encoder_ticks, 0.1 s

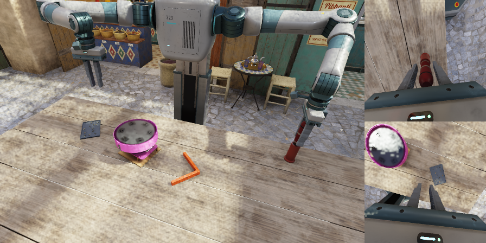R joints 96 61 -94 132 -87 89 60, 451 -294 279, 0 0 -100, 17 -98 0, 27. L joints 63 100 -89 113 -96 65 -76, 334 624 128, -2 -1 -100, -100 -1 2, 52. Torso joints 764. Base. Camera 1132 358 698, -76 -26 -59, -33 94 2
3146,2748,975,3547,1058,3059,2732,27,2760,3184,1034,3330,957,2783,1189,52,764,0,0,2048

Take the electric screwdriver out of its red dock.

3146,2748,975,3547,1057,3059,2732,27,2754,3180,1027,3326,951,2769,1191,52,764,0,0,2048
